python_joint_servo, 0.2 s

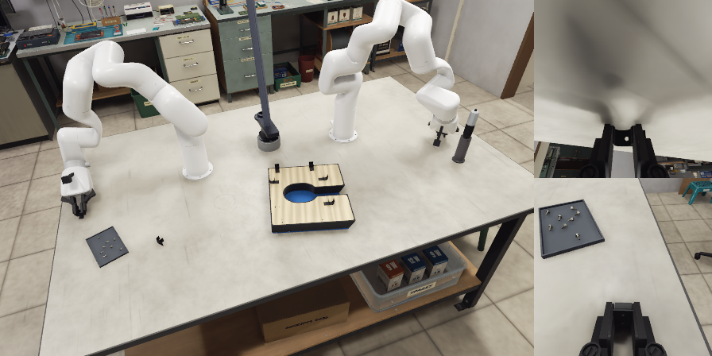R joints -76 34 -28 124 78 76 -155, 146 -778 29, 84 -6 -54, -8 -100 0, 16. L joints 6 26 -60 145 -40 20 -63, 236 711 30, -37 44 -82, -77 -64 0, 19. Camera 1276 -384 923, -74 21 -64, 32 95 -6
right.servo_j([-1.322, 0.587, -0.493, 2.165, 1.361, 1.327, -2.705])
right.gripper.move(0.016)
left.servo_j([0.110, 0.446, -1.041, 2.522, -0.691, 0.350, -1.091])
left.gripper.move(0.019)

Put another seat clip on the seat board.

right.gripper.move(0.034)
left.gripper.move(0.009)
